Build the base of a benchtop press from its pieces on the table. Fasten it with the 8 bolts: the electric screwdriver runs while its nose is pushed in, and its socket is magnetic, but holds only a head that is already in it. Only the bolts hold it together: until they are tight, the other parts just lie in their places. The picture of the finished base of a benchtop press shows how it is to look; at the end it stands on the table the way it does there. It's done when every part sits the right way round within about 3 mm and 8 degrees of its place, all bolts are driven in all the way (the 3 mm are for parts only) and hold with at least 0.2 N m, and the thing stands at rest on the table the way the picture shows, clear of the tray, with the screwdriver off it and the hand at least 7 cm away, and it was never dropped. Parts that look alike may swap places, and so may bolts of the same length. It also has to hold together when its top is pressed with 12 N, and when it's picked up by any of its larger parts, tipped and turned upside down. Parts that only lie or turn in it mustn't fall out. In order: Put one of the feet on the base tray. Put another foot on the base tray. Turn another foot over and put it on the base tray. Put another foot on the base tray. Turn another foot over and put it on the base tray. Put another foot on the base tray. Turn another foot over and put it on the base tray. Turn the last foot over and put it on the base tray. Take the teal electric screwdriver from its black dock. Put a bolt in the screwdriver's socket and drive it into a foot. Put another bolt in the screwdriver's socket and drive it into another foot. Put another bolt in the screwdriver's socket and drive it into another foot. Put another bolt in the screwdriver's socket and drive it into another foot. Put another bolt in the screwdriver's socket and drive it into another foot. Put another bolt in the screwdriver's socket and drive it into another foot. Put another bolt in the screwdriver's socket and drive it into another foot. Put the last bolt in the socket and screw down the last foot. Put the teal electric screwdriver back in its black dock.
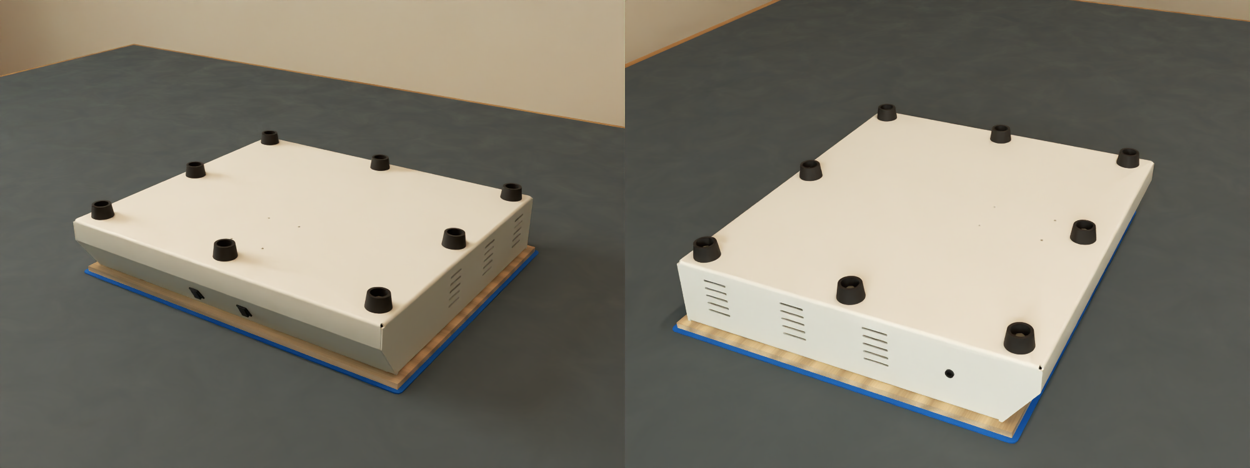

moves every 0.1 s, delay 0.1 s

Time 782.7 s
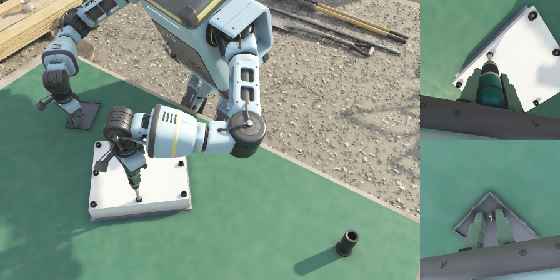C549 R369763499503600503425500566012e368702574 L445718403499600500434499575031e522676406

R500500500
R502500502
R504500504
R504500505
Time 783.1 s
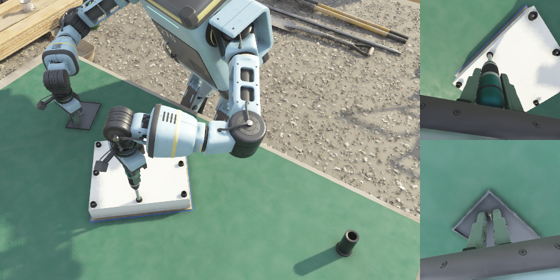C549 R370763500503600503425500566012e368702575 L445718403499600500434499575031e522676406

R504500505
hold
hold
hold
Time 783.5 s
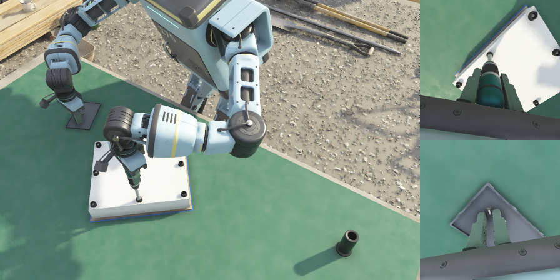C549 R371763501502600503425500566012e368703576 L445718403499600500434499575031e522676406

R500501499500500500495
hold
hold
hold
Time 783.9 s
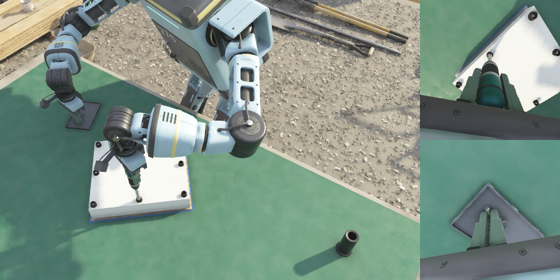C549 R371763501502600503425500566004e368703576 L445718403499600500434499575031e522676406

R499500499
R498500498
R497500497
R497500497
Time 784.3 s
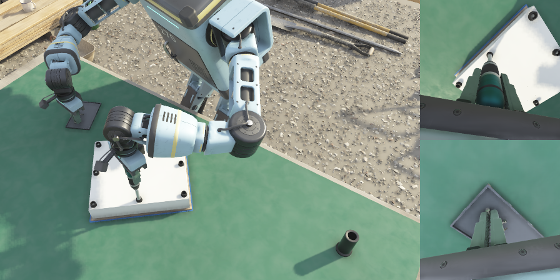C549 R371763501503600503425500566004e368703576 L445718403499600500434499575031e522676406

R498500497
hold
hold
R500501500500500500495
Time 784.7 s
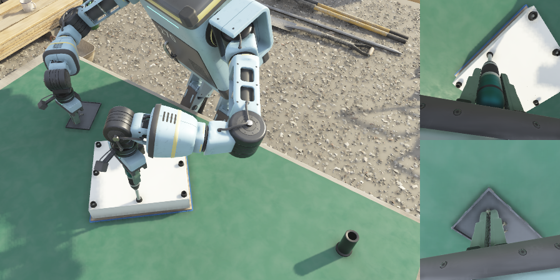C549 R370763500502600503425500566004e368702575 L445718403499600500434499575031e522676406

R499500500
hold
hold
hold
hold
